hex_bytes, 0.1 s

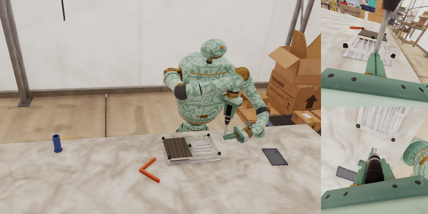R 426 774 1322, 0 100 0, -69 0 72, 34. L 435 935 1323, -97 15 -20, -20 0 98, 2. Base. Camera 1013, 2 49 87, 100 -4 0

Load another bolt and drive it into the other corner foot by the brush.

7FF8017F88058047D5FFF800800800800800800FF9800800800
